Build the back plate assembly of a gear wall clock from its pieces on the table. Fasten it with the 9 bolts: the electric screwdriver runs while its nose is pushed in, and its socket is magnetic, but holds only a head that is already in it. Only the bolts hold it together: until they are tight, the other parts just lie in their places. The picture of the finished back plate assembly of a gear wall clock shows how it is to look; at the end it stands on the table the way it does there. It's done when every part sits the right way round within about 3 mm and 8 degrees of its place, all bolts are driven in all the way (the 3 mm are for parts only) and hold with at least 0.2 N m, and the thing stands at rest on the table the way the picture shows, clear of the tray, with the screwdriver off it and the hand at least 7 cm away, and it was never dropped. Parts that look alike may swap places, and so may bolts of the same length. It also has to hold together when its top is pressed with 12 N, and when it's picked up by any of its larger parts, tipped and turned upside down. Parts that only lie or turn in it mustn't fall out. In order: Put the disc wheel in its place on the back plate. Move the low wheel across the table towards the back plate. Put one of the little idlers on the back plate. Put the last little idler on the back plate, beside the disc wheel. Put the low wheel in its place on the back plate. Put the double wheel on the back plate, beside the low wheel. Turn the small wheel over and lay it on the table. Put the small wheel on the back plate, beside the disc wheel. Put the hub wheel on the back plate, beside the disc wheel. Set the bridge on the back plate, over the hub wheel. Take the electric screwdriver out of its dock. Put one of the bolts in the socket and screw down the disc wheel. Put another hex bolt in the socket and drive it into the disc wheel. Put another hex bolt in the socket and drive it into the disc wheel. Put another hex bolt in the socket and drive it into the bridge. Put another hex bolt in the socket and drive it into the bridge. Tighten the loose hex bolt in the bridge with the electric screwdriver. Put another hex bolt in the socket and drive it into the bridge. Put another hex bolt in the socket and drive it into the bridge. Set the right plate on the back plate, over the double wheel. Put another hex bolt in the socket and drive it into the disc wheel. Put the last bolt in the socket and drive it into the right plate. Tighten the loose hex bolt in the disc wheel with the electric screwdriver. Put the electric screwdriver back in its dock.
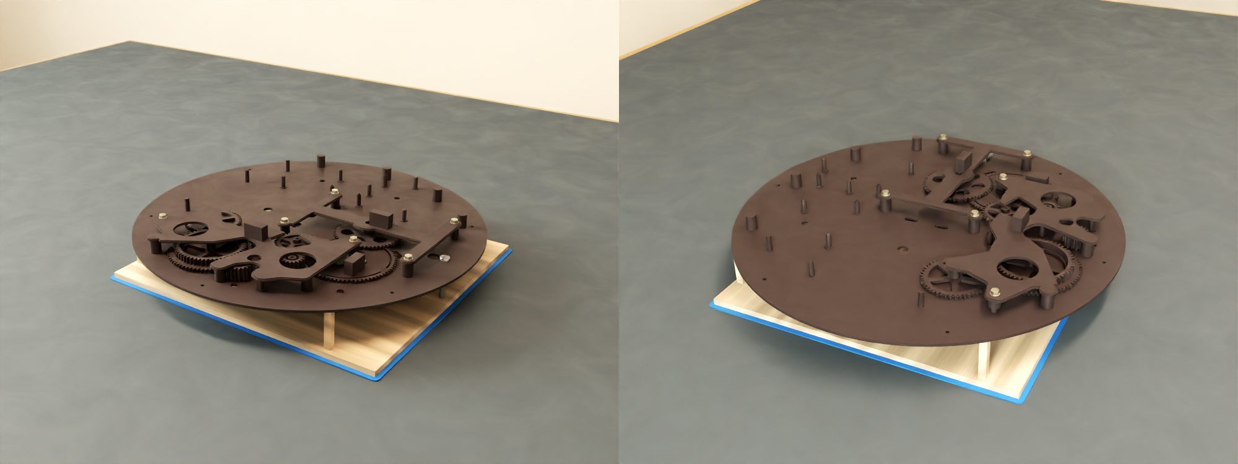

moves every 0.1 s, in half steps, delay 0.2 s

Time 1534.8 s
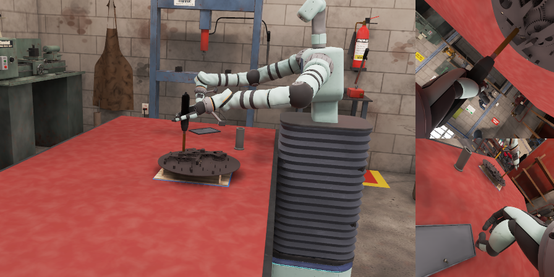C514 R496595772500600500484500401001t515529590i516549592m506536562e568546808 L479568612437517424572476435000t520441596i516439605m504468603e585538596

Lm500501499
hold
L504496501
hold
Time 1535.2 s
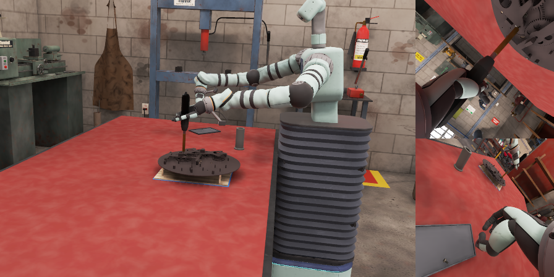C514 R496595772500600500484500401001t515529590i516549592m506536562e568546809 L479567612437516424572476435000t520441596i516439605m504468602e585537596

L502498502
L500500502
L500502502
L502502502
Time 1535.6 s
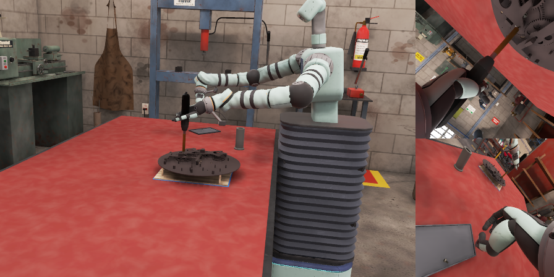C514 R496595772500600500484500401001t515529590i516549592m506536562e568546809 L479567612437516424573476435000t520441596i516439605m504468602e585538596

L502502502
L502502502
hold
hold
hold
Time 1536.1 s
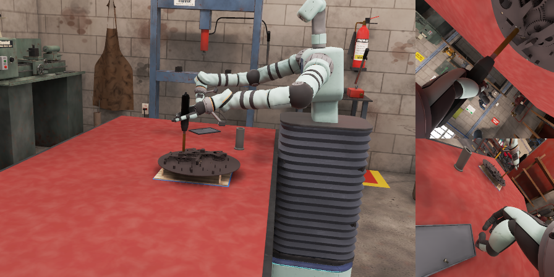C514 R496595772500600500484500401001t515529590i516549592m506536562e568546808 L479568612437517424572476435000t520441596i516439605m504468602e585538596

hold
hold
Lm500501500
hold
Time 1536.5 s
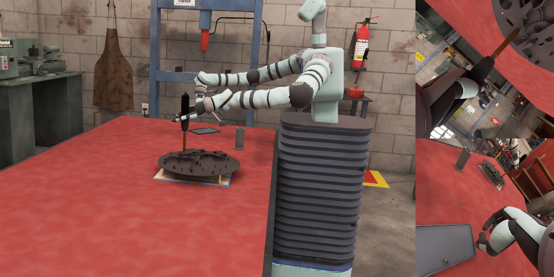C514 R496595772500600500484500401001t515529590i516549592m506536562e568546808 L479568612437517424572476435000t520441596i516439605m504468602e585538596

hold
hold
Lm500502499
hold
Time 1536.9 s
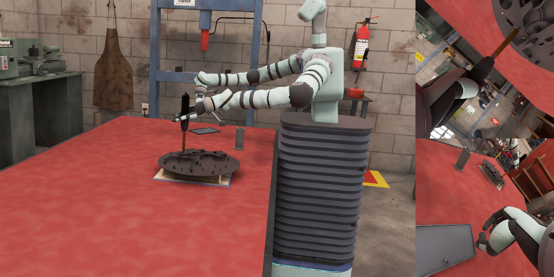C514 R496595772500600500484500401001t515529590i516549592m506536562e568546808 L479568612437517424572476435000t520441596i516439605m504467603e585538596

hold
hold
hold
hold
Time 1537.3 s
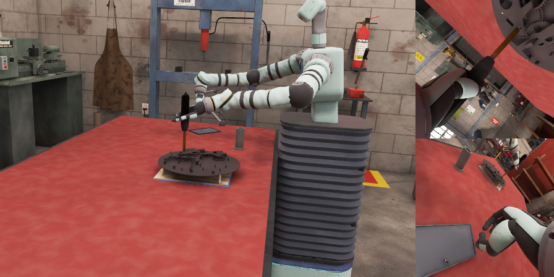C514 R496595772499600500484500401001t515529590i516549592m506536562e568546808 L479568612437517424572476435000t520441596i516439605m504468603e585538596

hold
hold
hold
Lt502487491
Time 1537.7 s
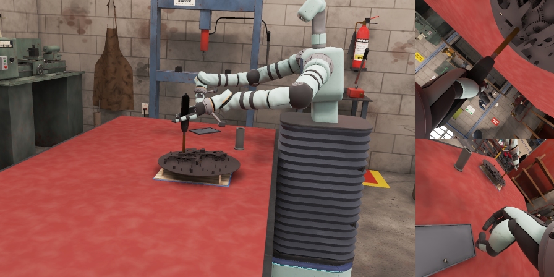C514 R496595772500600500484500401001t515529590i516549592m506536562e568546809 L478569612437516424572476435000t520441596i516439605m504468603e585538596

hold
Lt502487490
Lt502486489
hold
Lt502486490
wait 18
L504492501
L504488499
L504488499
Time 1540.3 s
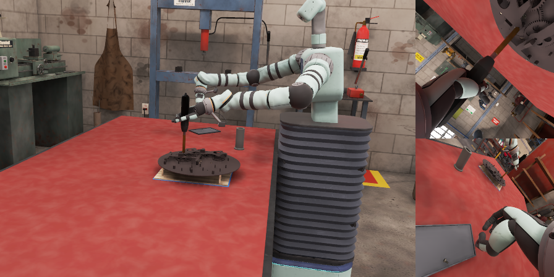C514 R496595772500600500484500401001t515529590i516549592m506536562e568546809 L479568612437516424572476435000t520442597i516439605m504468603e585538596

hold
L504494501
L504496501t501485489
Lm500501499
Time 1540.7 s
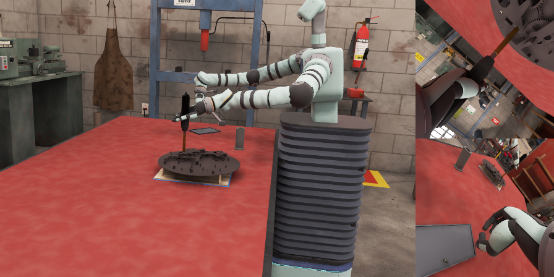C514 R496595772500600500484500401001t515529590i516549592m506536562e568546809 L479568612437516424572476435000t520442597i516439605m504468603e585538595

L502498502
hold
hold
L504496501
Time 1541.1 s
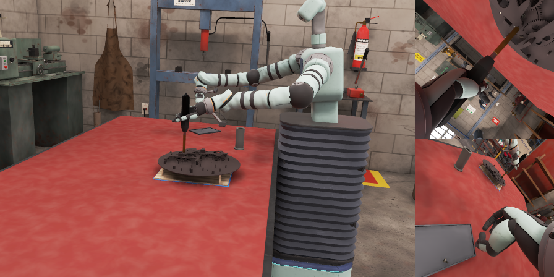C514 R496595772500600500484500401001t515529590i516549592m506536562e568546809 L479568611437516424572476436000t520442597i516439605m504468602e585538596

L504498501
hold
hold
hold
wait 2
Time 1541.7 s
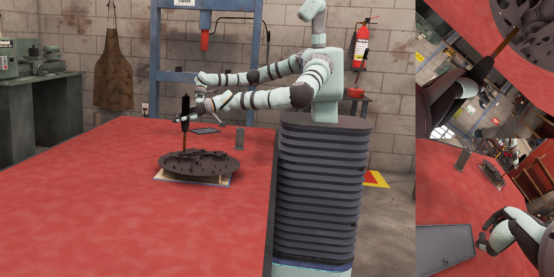C514 R496595772500600500484500401001t515529590i516549592m506536562e568546809 L479568611437516424572476435000t520442597i517439605m504467603e586538596

hold
hold
hold
hold
Lt502485489
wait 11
Lm500501500
hold
hold
Lm500502499
hold
hold
hold
hold
hold
Li501512497
hold
hold
hold
hold
hold
Lm500502498
hold
Lm500502499
Lm500501500
hold
hold
hold
hold
Lt501485488
L503496504
L501496504
L501496504t501486490i500513497m500502499
L501496504
L498494502t501487490
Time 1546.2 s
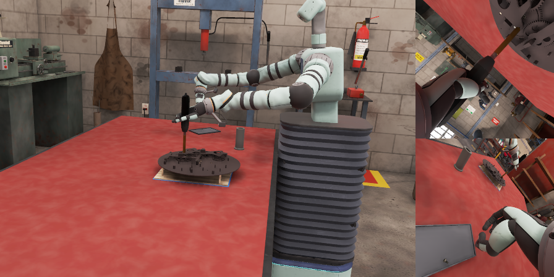C514 R496595772500600500484500401001t515529590i516549592m506536562e568546809 L479569612437516424572476435000t520441596i517439605m504467603e585538596

L498496502t502485489
hold
L500496502
hold
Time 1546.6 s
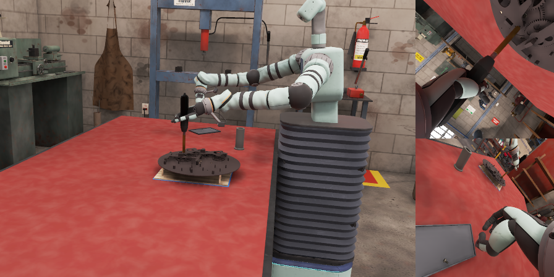C514 R496595772500600500484500401001t515529590i516549592m506536562e568546809 L478569612437516424572476435000t520442597i517439605m504467603e585539596

L504496501
L506496501
L506496501
hold
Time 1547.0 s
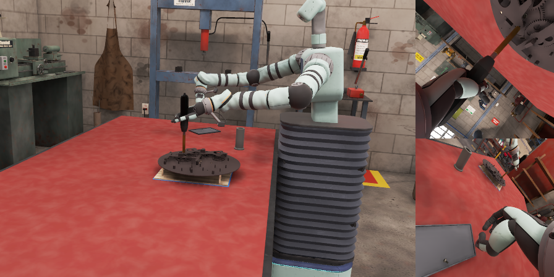C514 R496595772500600500484500401001t515529590i516549592m506536562e568546809 L478568612437516424572476435000t520442597i517439605m504467603e585538596

hold
hold
hold
hold
hold
hold
hold
hold
hold
hold
hold
hold
Li499513497
hold
hold
hold
Lt502485488i500512497
hold
hold
Lt502486489i500513497
Lt501487490
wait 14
Lt502487491
hold
Lt502487490
Lt502485489
hold
L502496500
hold
L500496500
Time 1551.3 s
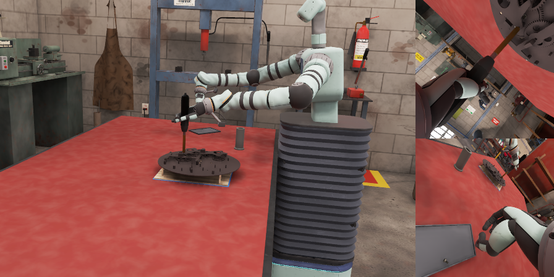C514 R496595772500600500484500401001t515529590i516549592m506536562e568546809 L478569612437516424572476435000t520442597i516439605m504468603e585538596

L498496500
L498496500
L500496502
L503496504
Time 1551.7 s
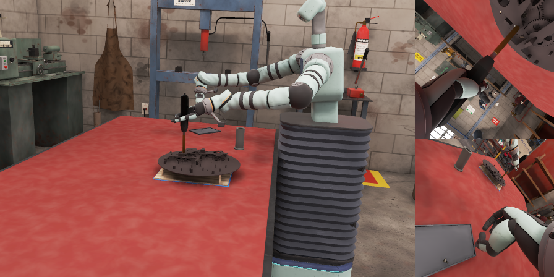C514 R496595772500600500484500401001t515529590i516549592m506536562e568546809 L478569611437516424572476435000t520442597i516439605m504468603e585538596

L505496503
L507496503
hold
hold
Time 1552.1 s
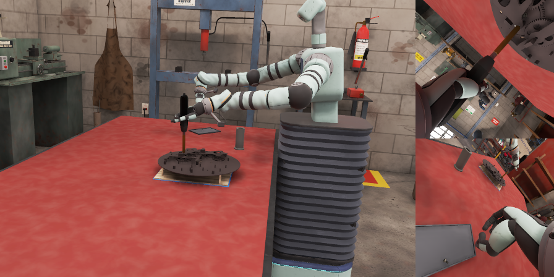C514 R496595772500600500484500401001t515529590i516549592m506536562e568546809 L478569612437516424572476435000t520442597i516439605m504468603e585538596

hold
hold
hold
hold
hold
Lt502485488
hold
hold
Lt502486490
hold
hold
Lt502485489
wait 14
Lt502485488
hold
hold
Lt501486489
hold
Lt501487490
hold
hold
hold
hold
hold
hold
hold
hold
L505498503
hold
L504496501
L502496498
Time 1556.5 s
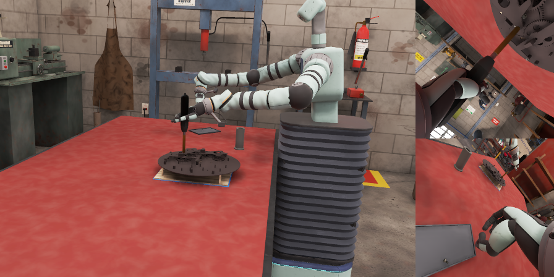C514 R496595772500600500484500401001t515529590i516549592m506536562e568546809 L478569612437516424572476435000t520441596i516439605m504468602e585539596

Lm500502499
L500496498
Lt502487491
L500496500
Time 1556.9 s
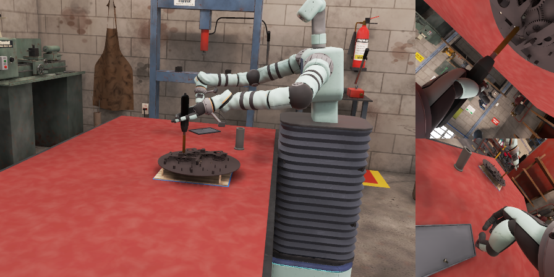C514 R496595772500600500484500401001t515529590i516549592m506536562e568546809 L478569612437516424572476435000t520441596i516439605m504468602e585538596

L498496500t502487490
Lt502485489
L504496501
L507498503
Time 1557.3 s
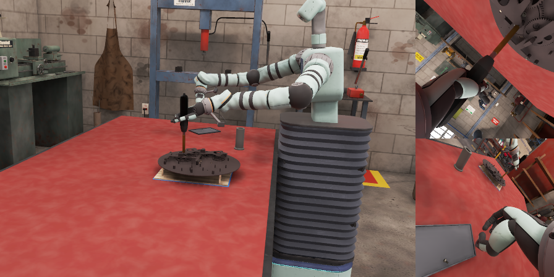C514 R496595772500600500484500401001t515529590i516549592m506536562e568546809 L478569611437516424572476435000t520442597i516439605m504468602e585538596

hold
L505498503
hold
hold
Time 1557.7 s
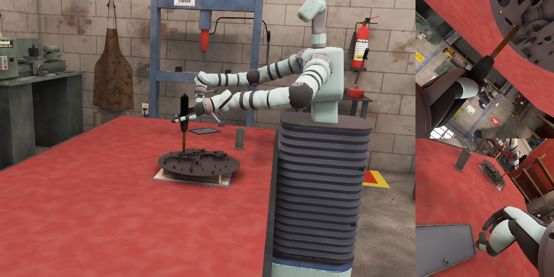C514 R496595772500600500484500401001t515529590i516549592m506536562e568546809 L478569611437516424572476435000t520442597i516439605m504468602e585538596

hold
hold
hold
hold
L502498502
hold
Li501512497
hold
Lm500501499
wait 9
Lt501485488
Lm500501500
hold
Lt501486490i500513497
Lm500502499
Lt501487490
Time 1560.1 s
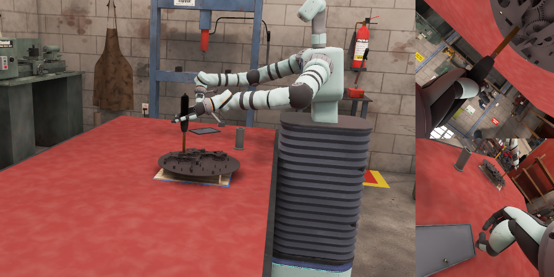C514 R496595772500600500484500401001t515529590i516549592m506536562e568546808 L478569612437516424572476435000t520441596i517439605m504468603e585539596

Lt501486489
hold
hold
hold
hold
Lt501487490
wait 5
L504496501
hold
L502496500
hold
L500496500
hold
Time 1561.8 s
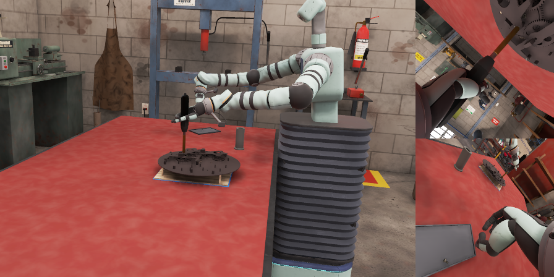C514 R496595772500600500484500401001t515529590i516549592m506536562e568546809 L478569612437516424572476435000t520441596i517439605m504468603e585538596

L502496500
hold
L505496503
hold
L505498503t501487491
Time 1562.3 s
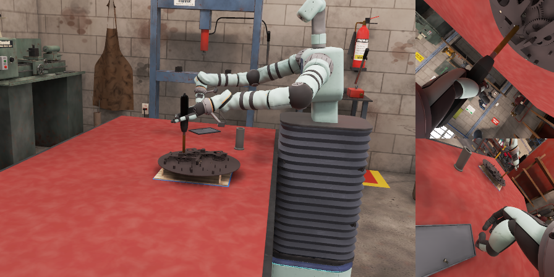C514 R496595772500600500484500401001t515529590i516549592m506536562e568546809 L478569611437516424572476435000t520441596i517439605m504468603e585538596

hold
Lt501487490
Lt502486489
hold
hold
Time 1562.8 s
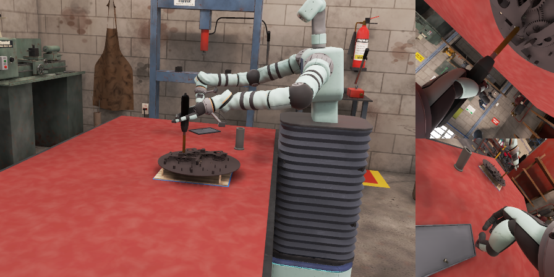C514 R496595772500600500484500401001t515529590i516549592m506536562e568546809 L478569612437516424572476435000t520442596i517439605m504468601e585539596

Lt501487490m500502498
hold
Lm500502499
Lm500500501
Li499514496
Lm500501499
Lm500502498
Li500513497
Lm500501500
hold
hold
hold
Lm500502499
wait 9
Lt502487491
hold
hold
Lt502486489
Lm500501499
hold
Lt502486490
hold
hold
hold
hold
hold
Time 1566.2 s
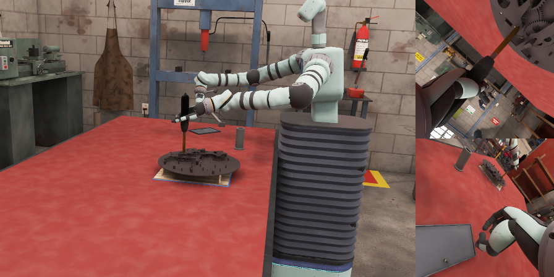C514 R496595772500600500484500401001t515529590i516549592m506536562e568546809 L478569612437516424572476435000t520442597i516439605m504468602e585539596

hold
L504496501
L504494501t502485489
Lm500501500
L500494500
L500494500
L500494500m500502499
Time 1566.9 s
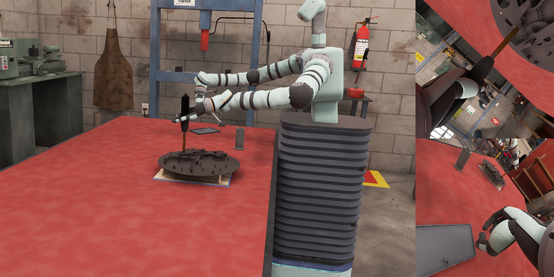C514 R496595772500600500484500401001t515529590i516549592m506536562e568546809 L478569612437516424572476435000t520442597i516439605m504467603e585538596

L500494500
L500494500
L502494502
L507494505
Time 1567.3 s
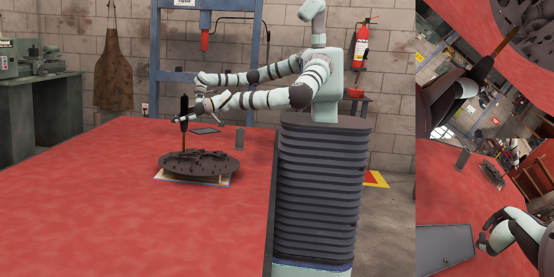C514 R496595772500600500484500401001t515529590i516549592m506536562e568546809 L478568611437516424573476436000t520442597i516439605m504467603e585538596

hold
L505496503
hold
hold
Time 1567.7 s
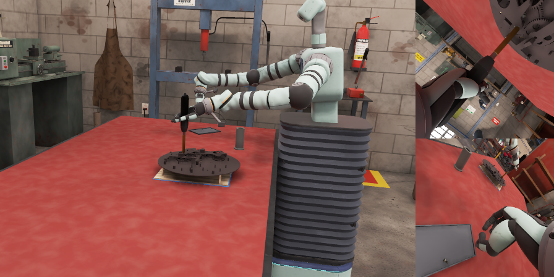C514 R496595772500600500484500401001t515529590i516549592m506536562e568546809 L478568612437516424572476435000t520442597i516439605m504467603e585539596

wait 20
Lm500503498
hold
Lm500502499
hold
hold
hold
hold
hold
hold
hold
hold
hold
Lt503485489
hold
hold
L504500501
L504502501
L502506500
L502506500
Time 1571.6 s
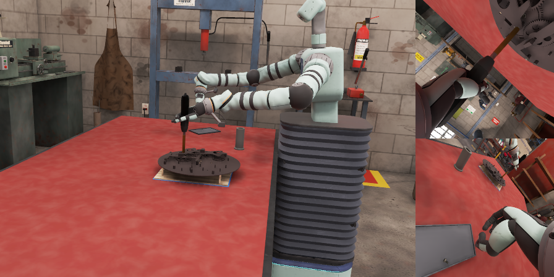C514 R496595772499600500484500401001t515529590i516549592m506536562e568546809 L479569612437516424572476435000t520442597i517439605m504468603e585539596

L502504500
Lt502485488
hold
hold
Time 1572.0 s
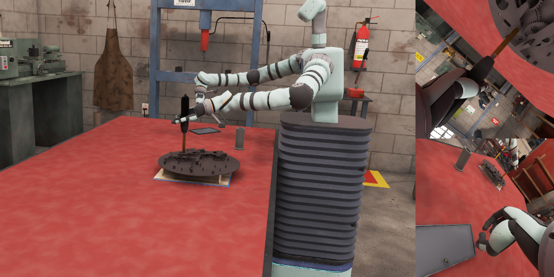C514 R496595772500600500484500401001t515529590i516549592m506536562e568546808 L478569611437517424572476435000t520442597i517439605m504468603e585539596

Lt502486489
L502502502
Lt502486490
hold
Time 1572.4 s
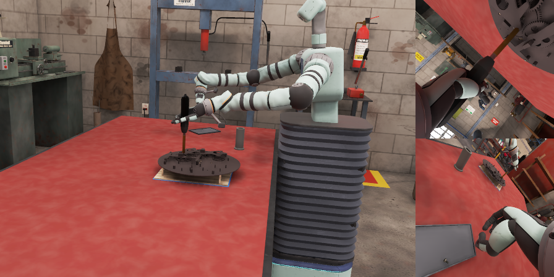C514 R496595772500600500484500401001t515529590i516549592m506536562e568546808 L478570611437517424572476435000t520441596i516439605m504468602e585539596

hold
Lt502485489m500501499
hold
hold
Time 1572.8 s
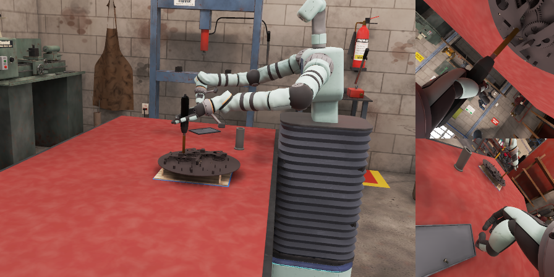C514 R496595772500600500484500401001t515529590i516549592m506536562e568546808 L478570611437517424572476435000t520442597i516439605m504468602e585539596

L502496502
L503492504
hold
hold
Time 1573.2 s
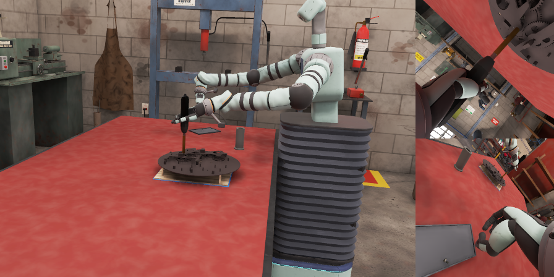C514 R496595772500600500484500401001t515529590i516549592m506536562e568546808 L478569612437517424572476435000t520442597i516439605m504468602e585539596

Lt503485488
hold
hold
Lt502486489
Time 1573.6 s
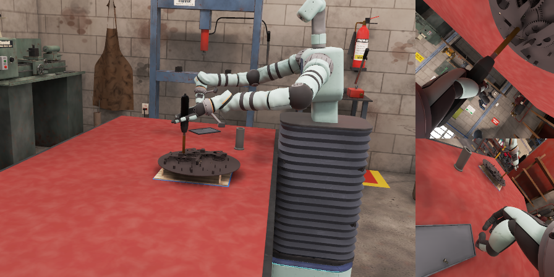C514 R496595772500600500484500401001t515529590i516549592m506536562e568546809 L478569612437516424572476435000t520442597i516439605m504468603e585539596

hold
hold
Lm500501500
hold
hold
Lt502486490m500502499
hold
hold
Lt502485489
hold
Lt502485488
hold
hold
hold
Lt502486490
hold
hold
Lt502485489
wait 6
Lt502485488
hold
hold
Lt502486489
Lt502486490
hold
hold
Lt502485489
hold
hold
hold
Lt502485488
hold
hold
L502494502
L502484502t502486490
L500476502
L502470502
L505472503t502485489
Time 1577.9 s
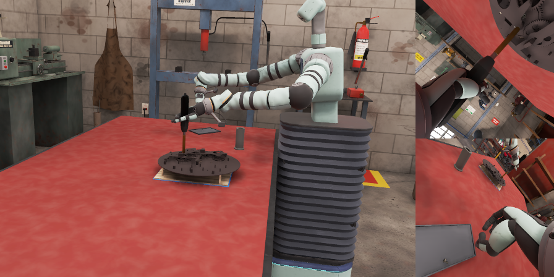C514 R495595772500600500484500401001t515529590i516549592m506536562e568546809 L478567612437516424572476435000t520442597i516439605m504468603e585538596

L505480503
L502490502
hold
hold
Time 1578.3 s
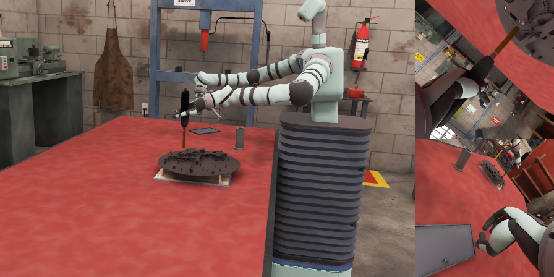C514 R496595772500600500484500401001t515529590i516549592m506536562e568546809 L478564612437516424572476436000t520442597i516439605m504468603e585536595

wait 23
Lt501485488
hold
hold
hold
Lt501486490
hold
hold
Lt502485489
hold
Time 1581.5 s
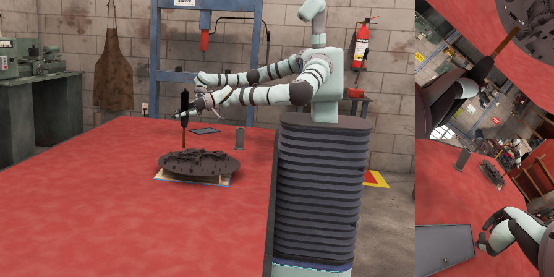C514 R496595772500600500484500401001t515529590i516549592m506536562e568546809 L478564612437516424572476436000t520442597i516439605m504468603e585536595

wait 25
Lt501485488
hold
hold
hold
Lt501486490
hold
hold
Lt502485489
hold
hold
hold
Lm500502498
hold
Lm500502499
Lm500501500
hold
hold
Lm500502499
hold
hold
hold
hold
Lt501485488
hold
hold
hold
Lt501486490
hold
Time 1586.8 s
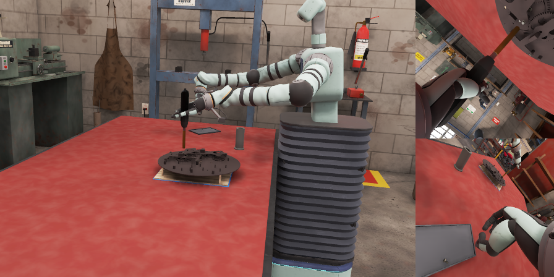C514 R496595772500600500484500401001t515529590i516549592m506536562e568546809 L478564612437516424572476436000t520441596i516439605m504468602e585536595

hold
Lt502485489
Lt502485488
hold
hold
Lt501486489
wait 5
Lt501486490
hold
hold
Lt502485489
hold
hold
hold
R503500506500504500500t500504500i500496500
R505510515500518500500t500505500i500495500
R506522527500532500500i500495500
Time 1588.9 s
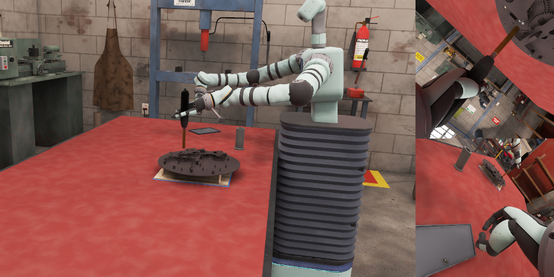C514 R496595772500600500484500401001t515529590i516549592m506536562e568546809 L478564612437516424572476436000t520442597i516439605m504468602e585536595

R508528535500540500500t500504500i501496500
R510532537500546500500t500503500
R510534537498548502500t500501499i500497499
R508534537498546502500t501506496i501493495m500500498
